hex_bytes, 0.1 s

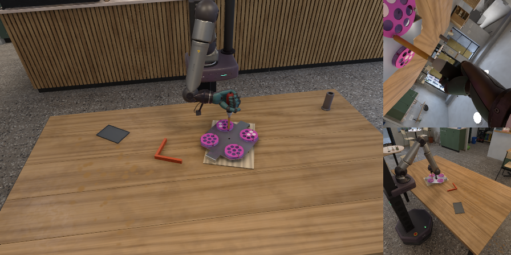R 190 691 984, 71 15 -69, 69 4 72, 0, tips 36 62 103, 19 35 72, 5 34 71, -9 31 66, -22 31 61. Base. Camera 877, -3 62 78, 100 4 0

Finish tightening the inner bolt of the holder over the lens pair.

80B804805800800800FFF800800800800800800800800800800800800800800800800800800
